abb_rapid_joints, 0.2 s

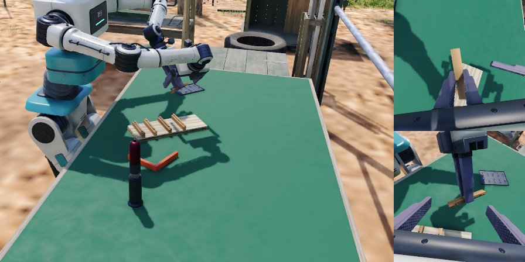R joints 81 17 -86 59 -54 83 -88, 482 22 924, -40 58 -71, 82 57 1, 128. L joints 92 41 -109 127 44 -63 -13, 466 81 882, 53 -23 -82, 75 -33 58, 18. Torso joints 349. Base. Camera 729 -1654 1598, -9 88 -47, 99 13 6
T_ROB_R: MoveAbsJ [80.7,17.0,-85.6,58.9,-53.5,82.8,-87.8], vmax, fine, tool0;
T_ROB_R: g_MoveTo 128.0;
T_ROB_L: MoveAbsJ [91.9,40.5,-109.4,127.0,44.1,-62.5,-12.6], vmax, fine, tool0;
T_ROB_L: g_MoveTo 18.4;
Set_torso [349.4];
Set_base [0.0,0.0,0.0];

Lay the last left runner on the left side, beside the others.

T_ROB_L: MoveAbsJ [92.3,44.2,-110.7,127.9,42.5,-54.5,-21.3], vmax, fine, tool0;
T_ROB_L: g_MoveTo 10.6;
